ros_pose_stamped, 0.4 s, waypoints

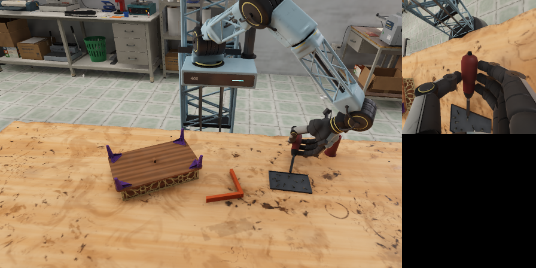R 451 392 72, -46 -44 -77, 6 85 -53, 29, tips 0 -27 176, 30 25 177, 0 26 177, -30 24 178. Camera 1359 60 702, -83 -6 -56, -8 100 2
pose: {position: {x: 0.4508, y: 0.3916, z: 0.0724}, orientation: {x: -0.094, y: -0.936, z: 0.260, w: 0.220}}
gripper: {position: 0.0293}
thumb: {thumb_x: 0.0000, thumb_y: -0.0270, thumb_z: 0.1756}
index: {index_x: 0.0303, index_y: 0.0251, index_z: 0.1771}
middle: {middle_x: 0.0000, middle_y: 0.0257, middle_z: 0.1772}
ring: {ring_x: -0.0303, ring_y: 0.0238, ring_z: 0.1776}

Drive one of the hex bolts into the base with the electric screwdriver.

pose: {position: {x: 0.4595, y: 0.3880, z: 0.0651}, orientation: {x: -0.095, y: -0.936, z: 0.259, w: 0.219}}
gripper: {position: 0.0148}
thumb: {thumb_x: 0.0000, thumb_y: -0.0071, thumb_z: 0.1677}
index: {index_x: 0.0303, index_y: 0.0150, index_z: 0.1741}
middle: {middle_x: 0.0000, middle_y: 0.0142, middle_z: 0.1736}
ring: {ring_x: -0.0303, ring_y: 0.0147, ring_z: 0.1742}
